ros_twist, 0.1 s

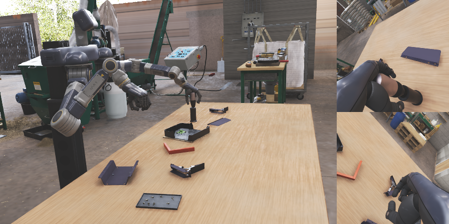R 385 -319 253, -1 -1 -100, 100 0 -1, 2, tips 18 34 107, 18 60 108, 6 43 74, -10 40 66, -21 39 60. L 589 418 132, 1 1 -100, -93 -37 -1, 56, tips 15 -12 124, 23 -82 125, 6 -82 125, -10 -41 66, -21 -39 59. Base. Camera 683 -1692 580, -12 96 -23, 99 11 -6

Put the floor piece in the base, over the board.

right_twist: {linear: {x: 0.000, y: 0.000, z: 0.000}, angular: {x: 0.00, y: 0.00, z: 0.00}}
right_gripper: {position: 0.002}
right_thumb: {thumb_x: 0.000, thumb_y: 0.000, thumb_z: 0.000}
right_index: {index_x: 0.000, index_y: 0.000, index_z: 0.000}
right_middle: {middle_x: 0.000, middle_y: 0.000, middle_z: 0.000}
right_ring: {ring_x: 0.000, ring_y: 0.000, ring_z: 0.000}
right_little: {little_x: 0.000, little_y: 0.000, little_z: 0.000}
left_twist: {linear: {x: 0.000, y: 0.000, z: 0.110}, angular: {x: 0.00, y: 0.00, z: 0.00}}
left_gripper: {position: 0.056}
left_thumb: {thumb_x: 0.000, thumb_y: 0.000, thumb_z: 0.000}
left_index: {index_x: 0.000, index_y: 0.000, index_z: 0.000}
left_middle: {middle_x: 0.000, middle_y: 0.000, middle_z: 0.000}
left_ring: {ring_x: 0.000, ring_y: 0.000, ring_z: 0.000}
left_little: {little_x: 0.000, little_y: 0.000, little_z: 0.000}
cmd_vel: {linear: {x: 0.000, y: 0.000}, angular: {z: 0.00}}
